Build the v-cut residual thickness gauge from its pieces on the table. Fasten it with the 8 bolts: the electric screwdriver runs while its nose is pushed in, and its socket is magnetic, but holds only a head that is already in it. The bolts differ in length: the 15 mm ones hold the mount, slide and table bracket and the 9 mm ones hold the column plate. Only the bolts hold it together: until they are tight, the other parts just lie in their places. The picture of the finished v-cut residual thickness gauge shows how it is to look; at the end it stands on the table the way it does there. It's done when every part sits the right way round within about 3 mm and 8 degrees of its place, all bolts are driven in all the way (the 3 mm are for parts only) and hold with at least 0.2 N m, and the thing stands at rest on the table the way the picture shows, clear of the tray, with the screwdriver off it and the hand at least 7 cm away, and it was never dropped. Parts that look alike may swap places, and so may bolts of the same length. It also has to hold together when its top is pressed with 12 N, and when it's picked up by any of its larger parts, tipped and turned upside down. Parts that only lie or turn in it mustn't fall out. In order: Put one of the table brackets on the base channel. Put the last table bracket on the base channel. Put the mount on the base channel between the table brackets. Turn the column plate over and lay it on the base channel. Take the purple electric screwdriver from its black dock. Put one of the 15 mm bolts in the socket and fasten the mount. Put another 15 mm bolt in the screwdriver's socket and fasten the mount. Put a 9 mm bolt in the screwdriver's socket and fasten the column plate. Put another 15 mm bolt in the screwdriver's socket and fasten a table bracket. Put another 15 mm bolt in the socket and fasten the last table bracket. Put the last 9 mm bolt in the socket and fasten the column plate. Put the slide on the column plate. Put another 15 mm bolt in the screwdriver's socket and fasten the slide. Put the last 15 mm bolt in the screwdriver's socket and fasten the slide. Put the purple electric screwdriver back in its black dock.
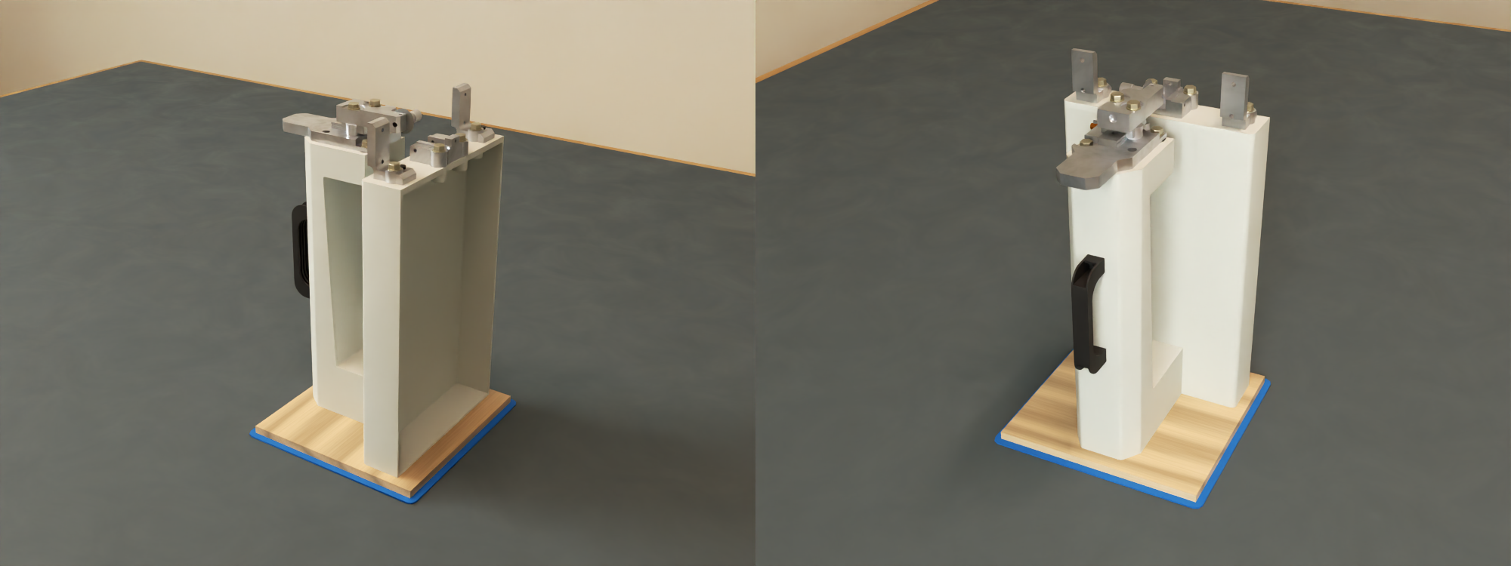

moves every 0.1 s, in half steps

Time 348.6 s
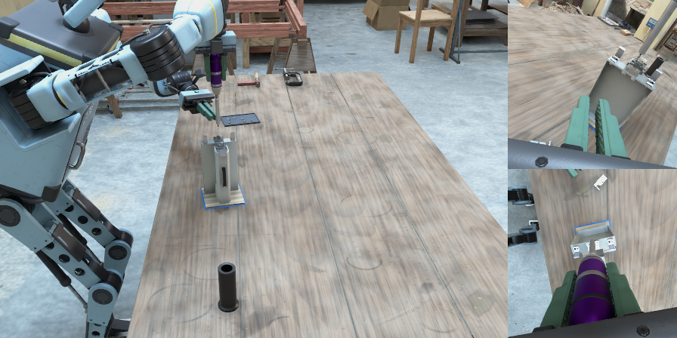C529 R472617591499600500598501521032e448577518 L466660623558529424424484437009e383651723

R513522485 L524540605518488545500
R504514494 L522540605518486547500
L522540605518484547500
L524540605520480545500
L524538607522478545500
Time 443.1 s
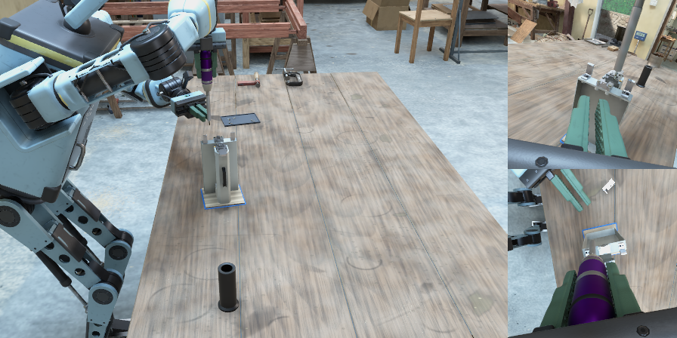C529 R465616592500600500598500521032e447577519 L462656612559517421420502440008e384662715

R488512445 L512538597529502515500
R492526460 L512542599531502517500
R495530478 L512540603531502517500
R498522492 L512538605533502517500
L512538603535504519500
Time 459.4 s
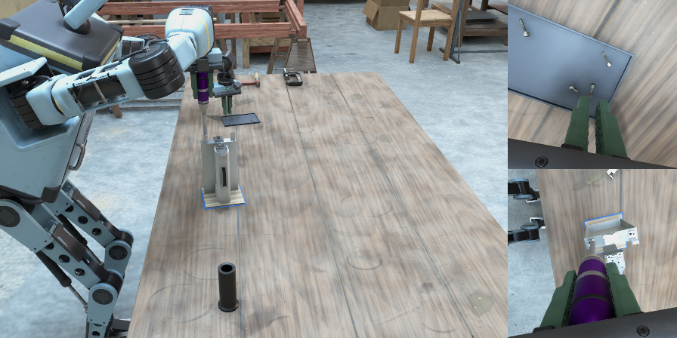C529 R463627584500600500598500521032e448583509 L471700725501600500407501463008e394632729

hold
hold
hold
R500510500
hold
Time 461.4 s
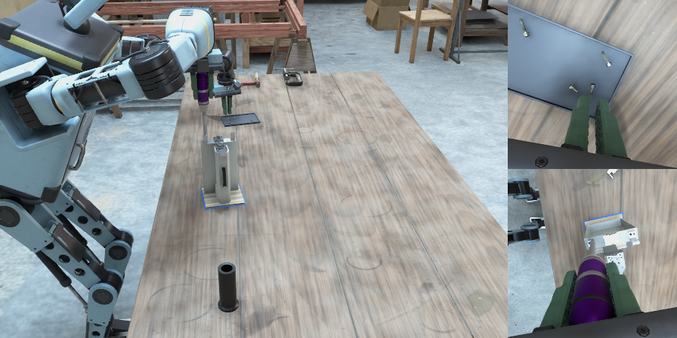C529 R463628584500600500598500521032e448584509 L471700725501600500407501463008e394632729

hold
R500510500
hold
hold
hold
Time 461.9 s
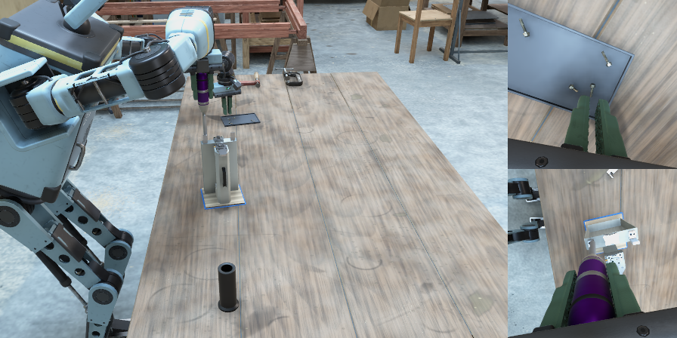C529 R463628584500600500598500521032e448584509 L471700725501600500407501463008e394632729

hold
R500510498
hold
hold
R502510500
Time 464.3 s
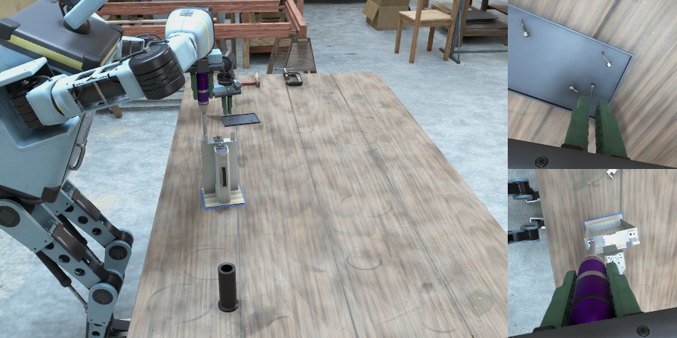C529 R463627584500600501598500521032e448584509 L471700725501600500407501463008e394632729

R500476498
R500464500
R498462500
R500464504
R503466512
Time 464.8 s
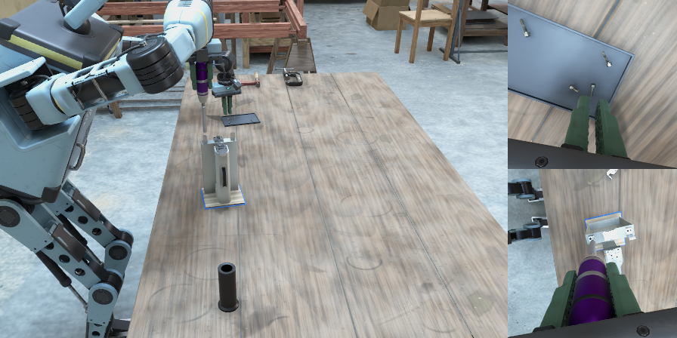C529 R463620584500600500598500521032e447580510 L471700725501600500407501463008e394632729

R507466526
R510468542
R512472551
R510480546502500498500
R507486532
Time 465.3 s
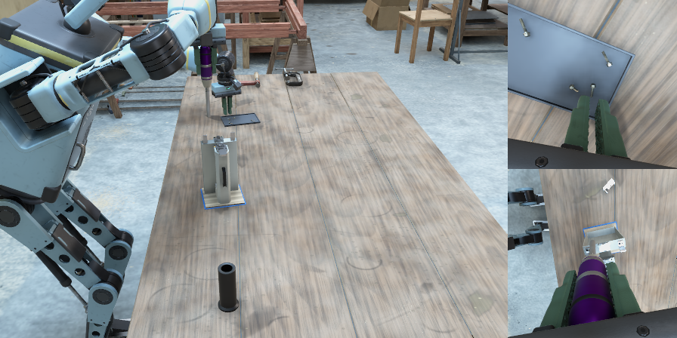C529 R466612594500600500598500521032e447576521 L471700725501600500407501463008e394632729

R503494516
hold
R500500500
hold
hold
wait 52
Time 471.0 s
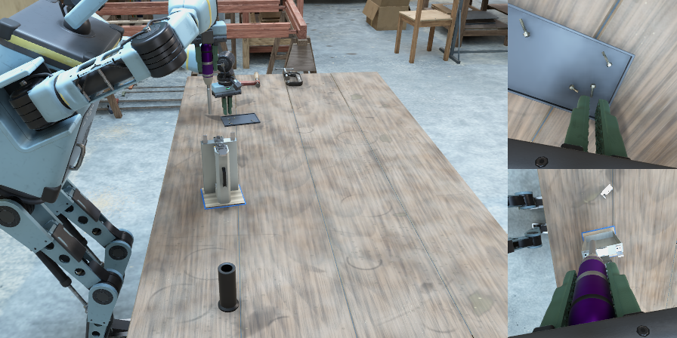C529 R466612596500600501598500521032e447576523 L471700725501600500407501463008e394632729

L500502500500498500500
L500506500500496500500
L500510498500492500500
L500512498500490500500
L500512498500490500500
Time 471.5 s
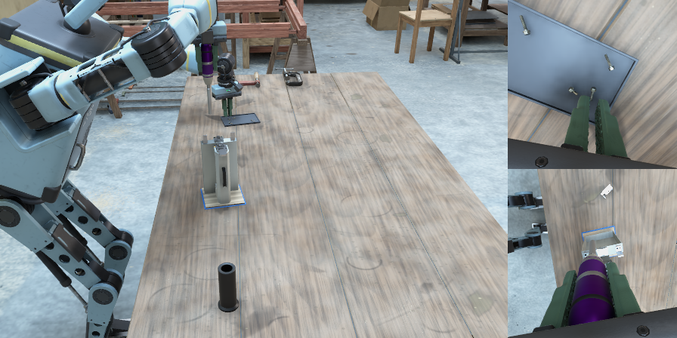C529 R466612596500600501598500521032e447576523 L471702724501600500410501457008e395633728

L500512500500492500500
L502512500500494500500
L502512500
L500512498
L500512500
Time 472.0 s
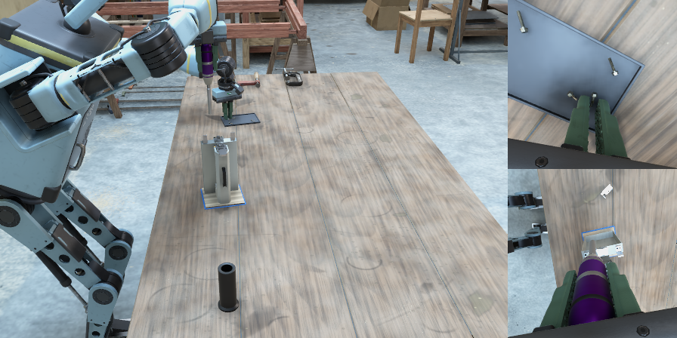C529 R466612596500600501598500521032e447576523 L471705724501600500411500454008e395635728

L500512500
L500508500
L500500500
hold
hold
hold
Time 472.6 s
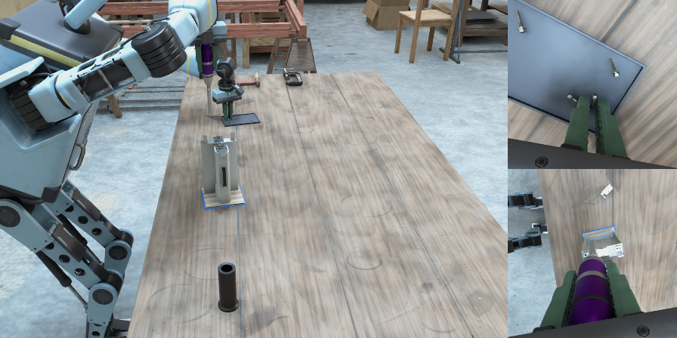C529 R466612596500600501598500521032e448576523 L471706724501600500411500454009e396635727

hold
hold
L500500500500500500491
hold
hold
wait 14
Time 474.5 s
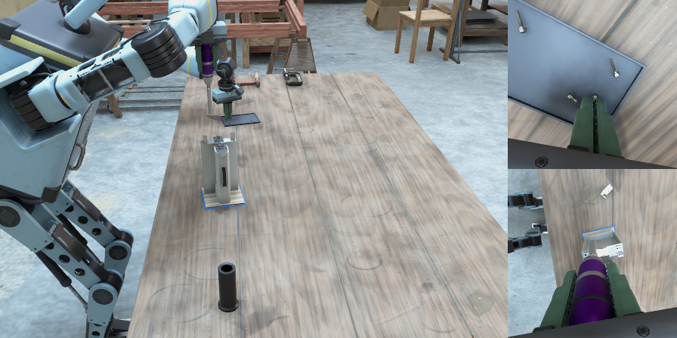C529 R466612596500600501598500521032e447576523 L471706724501600500411500454002e396635727

L500496500500500500508
L500484500
L500472496
L499468482496500498500
L498470462492498494500
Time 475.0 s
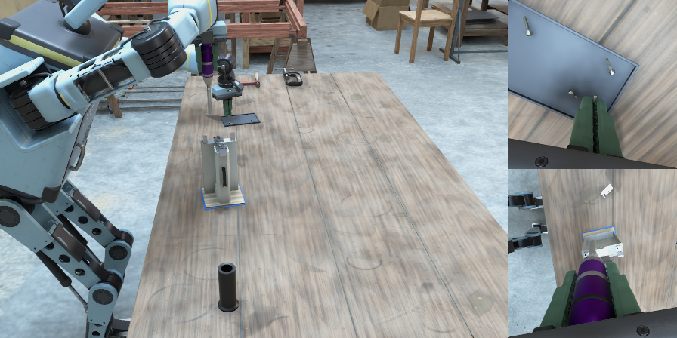C529 R466612596500600501598500521032e447576523 L472701723502600499411501454002e395633728

L497470438486498489500
L496468414481498485500
L494466400475498483500
L495464392473496481500
L497464392471496481500
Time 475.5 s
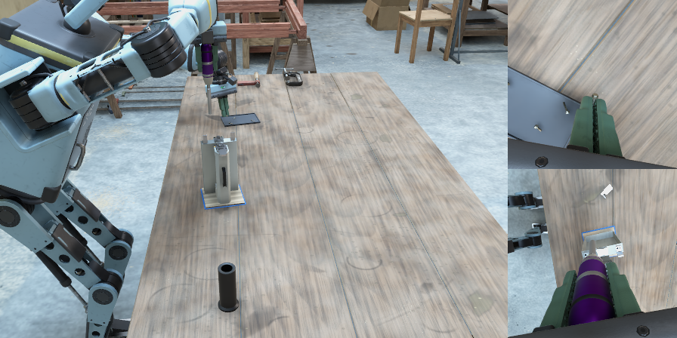C529 R466612596500600501598500521032e447576523 L470692700516597481413505451002e388630731

L497464392469496479500
L495464392467496479500
L495462392465496479500
L492460394465496477500
L492458394465496477500
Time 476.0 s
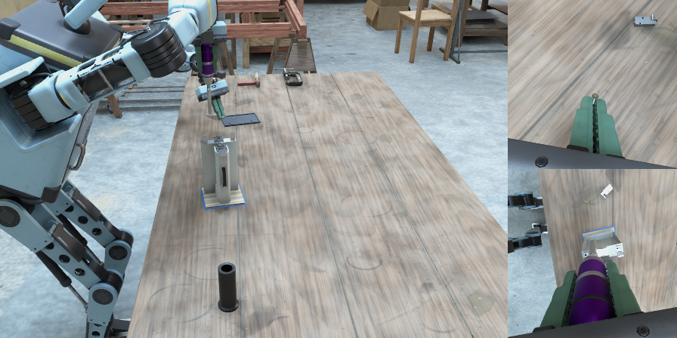C529 R466612596500600501598500521032e447576523 L469682671535583455416506446002e383629733

L492458394463498476500
L494458394463498476500e498510498
L494456394465498477500
L497454392465498479500
L493458392465498479500
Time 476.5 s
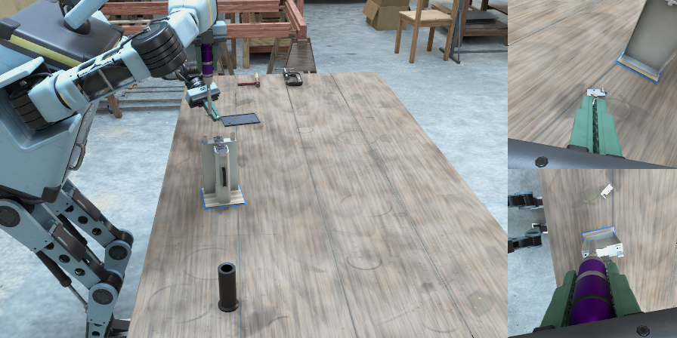C529 R466612596500600501598500521032e447576523 L467672645549558435418506443002e383634731

L490458394465498479500
L490460398467498481500
L490460400469498481500
L490458400471498483500
L494458402473498483500
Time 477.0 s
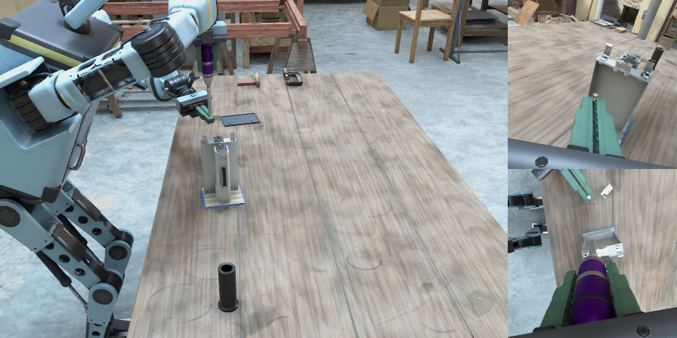C529 R466612596500600501598500521032e447576523 L464659615559523422420502440002e386659717

L500462408477498485500e514590408
L505470420480500489500
L511478440488500494500e513552426
L512484460494500496500e507540440
L507492482496500498500
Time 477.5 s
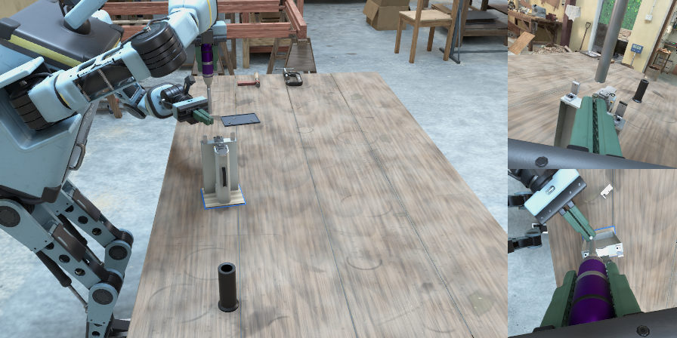C529 R466612596500600501598500521032e447576523 L466652596561506421421500439002e389677696

L502498496
hold
L500500500
hold
hold
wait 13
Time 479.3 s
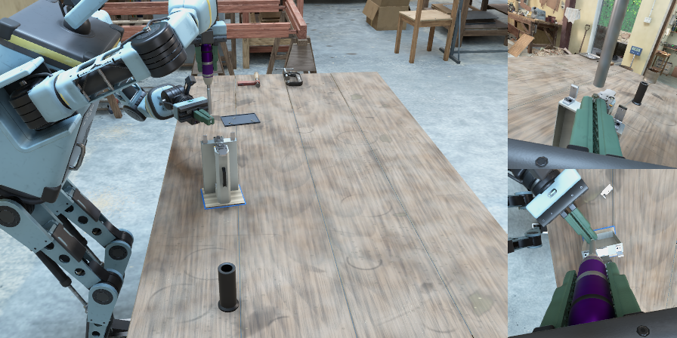C529 R466612596500600501598500521032e447576523 L467651595561505421420500439002e389678695

R500502500
R500508502
R500512502
R500510500
R500508498
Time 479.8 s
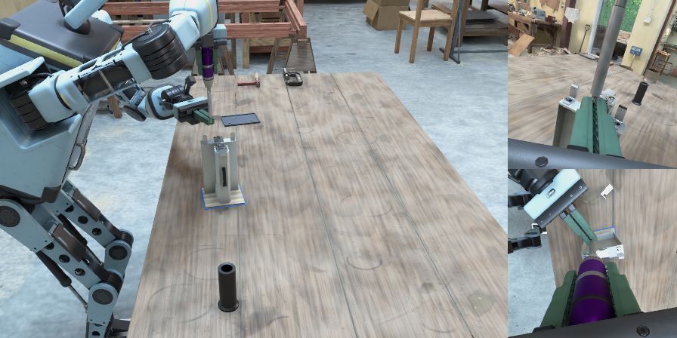C529 R466614596500600501598500521032e448577523 L467651596561505421420500439002e389678695

R500508500
R500510500
R498512502
R498514500 L500494500500500498508
R500514500
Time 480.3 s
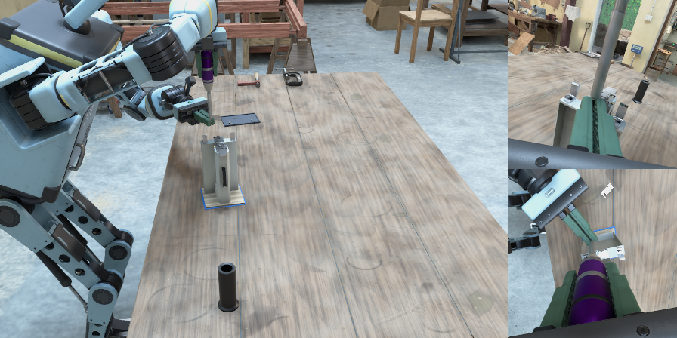C529 R466616596501600501598499522032e448578523 L467652596561507421421500439002e389678695

R500514498
hold
R498502500
R498492500
R498490500
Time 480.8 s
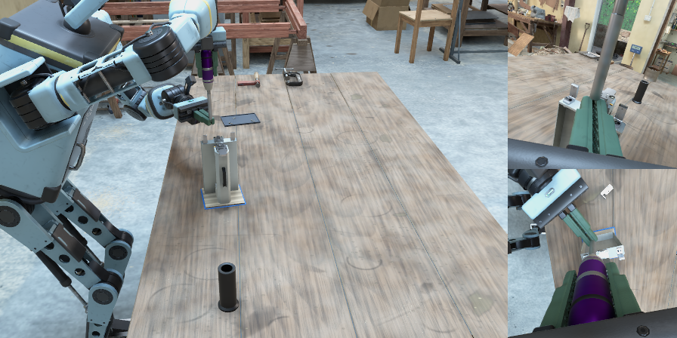C529 R466615596501600501598499522032e448578522 L467651596560506420420501440003e390677696

R500500500500500500500 L500500500500500500500
R500504500
hold
hold
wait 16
L500500500500500500515
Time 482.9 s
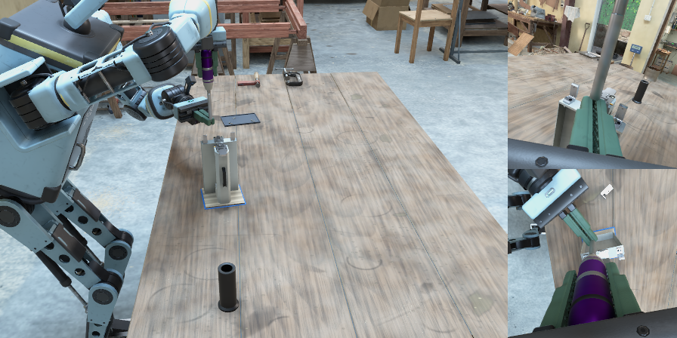C529 R466616596501600501598499522032e448578522 L467652596560506420420501440002e390677696

L500500500500500500507
hold
hold
L496500504
L487500515
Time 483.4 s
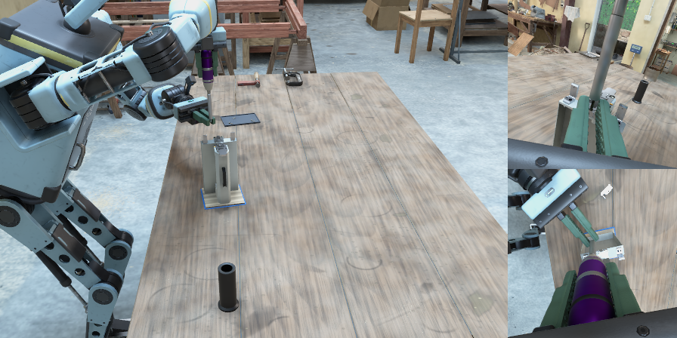C529 R466616596501600501598499522032e448578522 L466652596560506420420501440009e389677696

L481500529
L480506543502500504500
R504498498 L486514557506500510500
R518496491 L497524576509498518500
R537496484 L506530590513498527500e490412592
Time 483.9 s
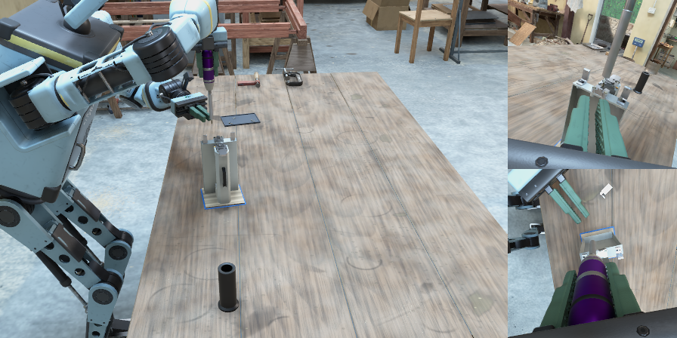C529 R467616596501600501598499522032e448578522 L463654607560512421420498439009e383669710

R555498474 L512534599515498531500
R563502471 L514536603517496533500
R557510470500500502500 L512536603519494535500
R543520478 L512536603521492535500
R527526487 L512538603520492537500
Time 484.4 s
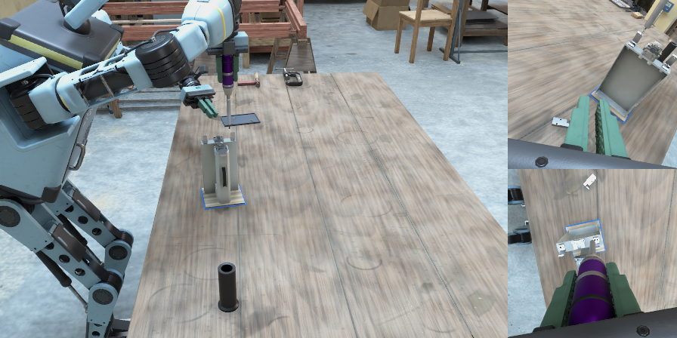C529 R481618588499600501598500522032e450582520 L466664636555543428427483434009e380642729

R512524495 L512540603520490539500
R502514498 L512540603522488537500
R500504500 L510538604524486537500
L510536606524486537500
L510534606524484537500
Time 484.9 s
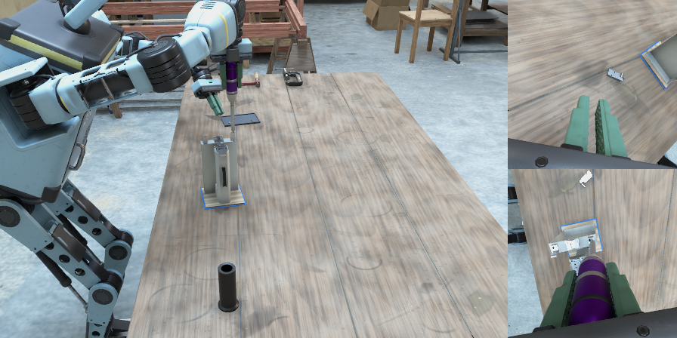C529 R483622588500600501598500522032e450584519 L469673661543571444441475423009e380631733

L509536608527484535500
L509536608527482533500e522496497
L510536606527482531500
L510534604527482531500
L510534604527482529500
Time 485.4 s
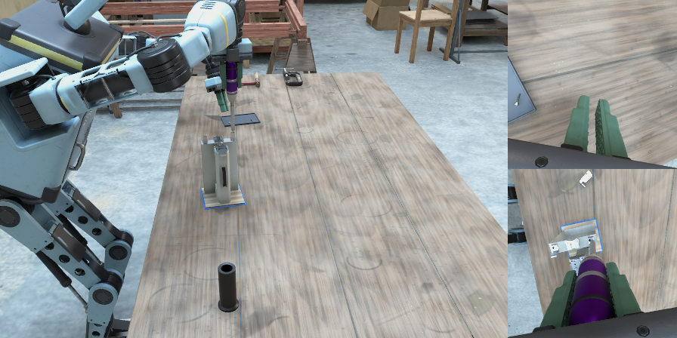C529 R483622588500600501598500522032e450584520 L471683690524592468461479410009e386631732

L510534606527482525500
L508532606527484523500
L508532602525486521500
L508538588521488517500
L509544570517490513500
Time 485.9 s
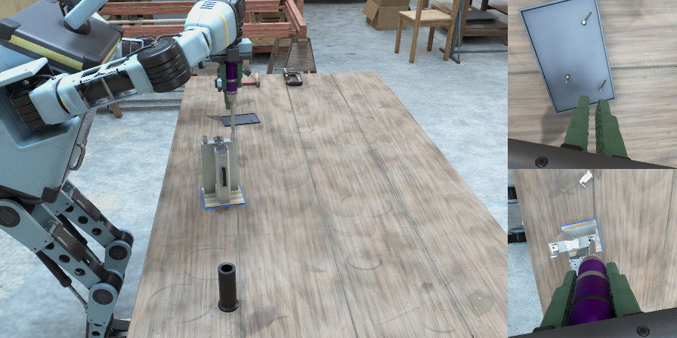C529 R483622588500600501598500522032e450584520 L473693720504600493480494402009e394634728

L506544544514494507500
L503536520508496502500
L502522506
L500508502502500500500
L500500500
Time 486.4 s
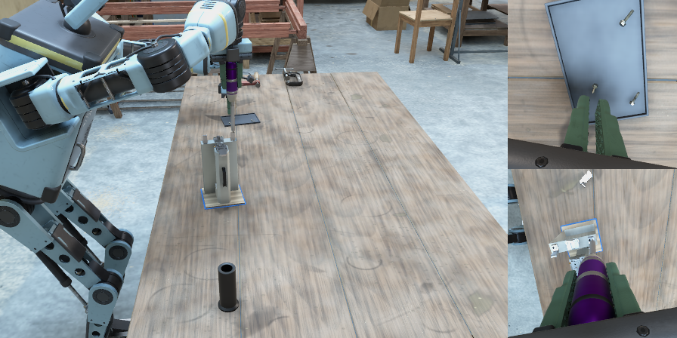C529 R483622588500600501598500522032e450584520 L474700726500600499483499401009e397637726

hold
hold
hold
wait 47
R498504500
R498508500
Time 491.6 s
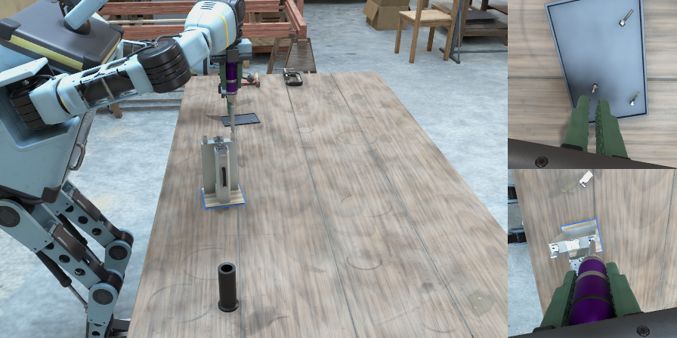C529 R483623588500600501598500522032e450584519 L474700726500600500483500401009e397637726

R500506498
R500502498
L500500500
R500502500
R500502500
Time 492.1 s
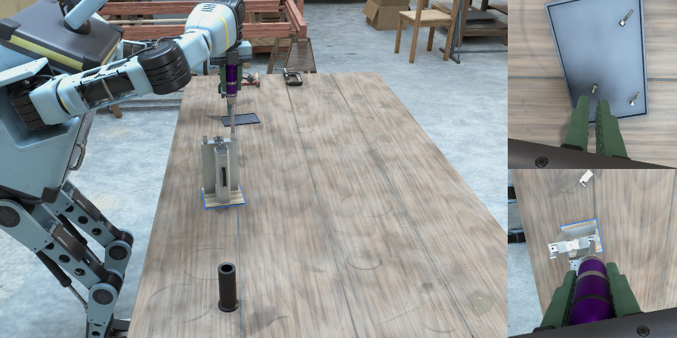C529 R483624588500600501598500522032e450585519 L474700726500600500483500401009e397637726

R500502500
R500498500
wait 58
R498500500
R498502500
R500504500
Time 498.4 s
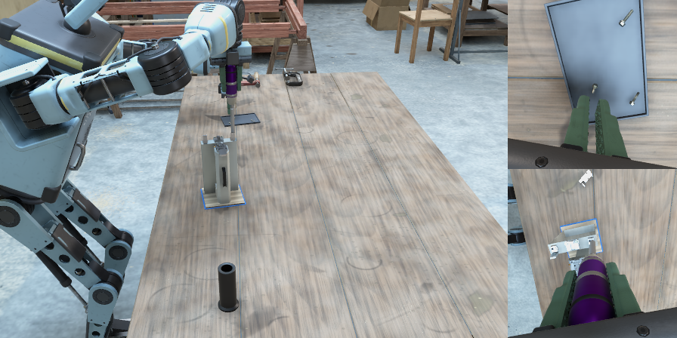C529 R483624588500600501598500522032e450585519 L474700726500600500483500401009e397637726

R500504500500500500500
R500504500
R498506500
R498506500
R500504500
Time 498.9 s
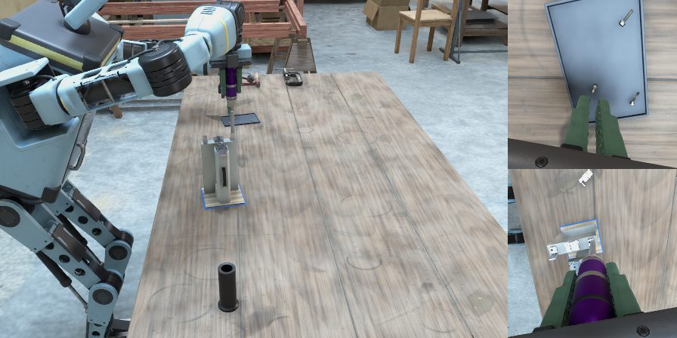C529 R483626588500600501598500522032e451586518 L474700726500600500483500401009e397637726

hold
hold
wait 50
R500502500
R500506500
R500510500
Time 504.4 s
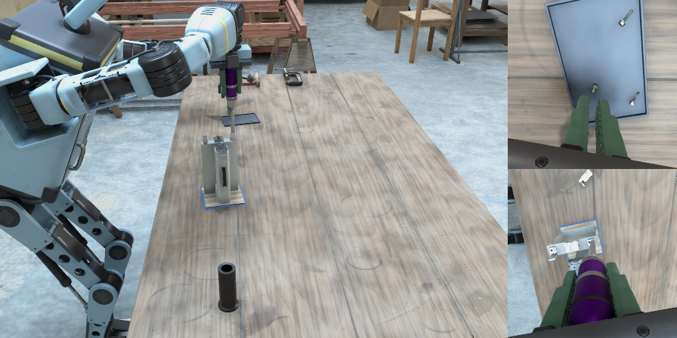C529 R483626588500600502598499522032e451586518 L474700726500600500483500401009e397637726

R500514500
R500514500
R500512500
hold
hold
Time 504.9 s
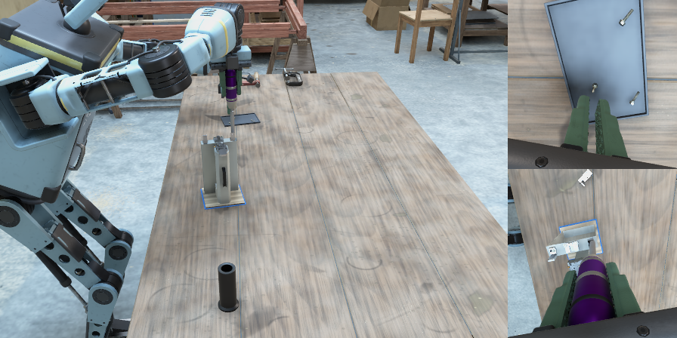C529 R483627588500600501598499522032e451586518 L474700726500600500483500401009e397637726

R500510500
hold
hold
hold
R500510500
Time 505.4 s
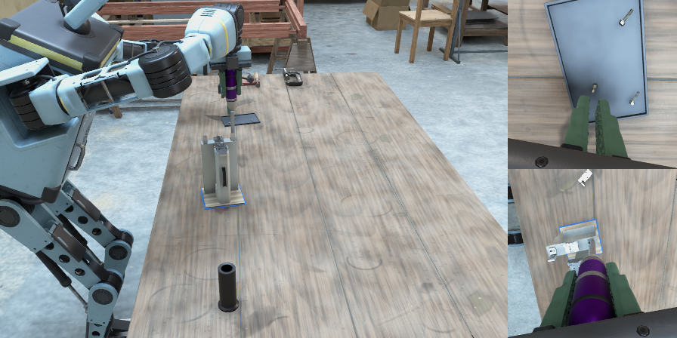C529 R483627588500600501598499522032e451587518 L474700726500600500483500401009e397637726

hold
hold
hold
hold
R502510500
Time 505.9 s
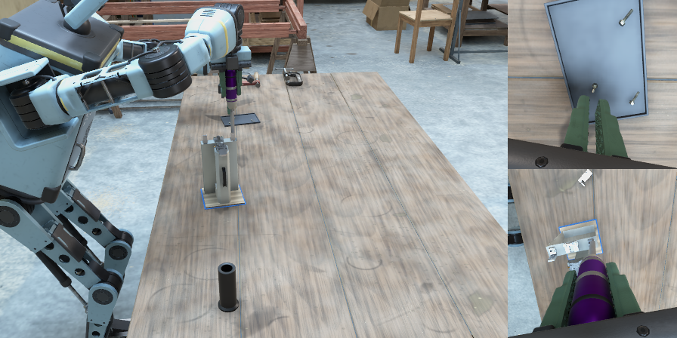C529 R483627588500600502598499522032e451587518 L474700726500600500483500401009e397637726

hold
R500510500
hold
hold
hold
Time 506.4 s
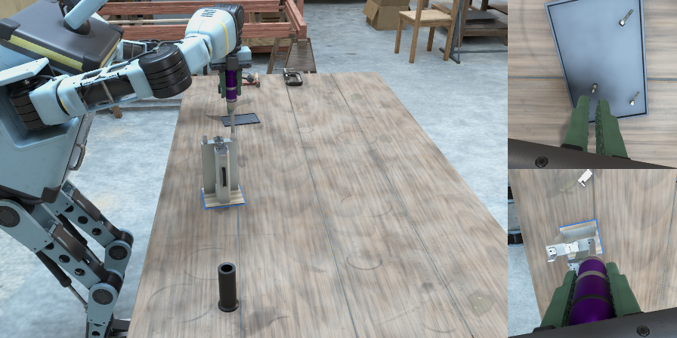C529 R483627588500600502598499522032e451587518 L474700726500600500483500401009e397637726

R500510500
hold
hold
R500510500
hold
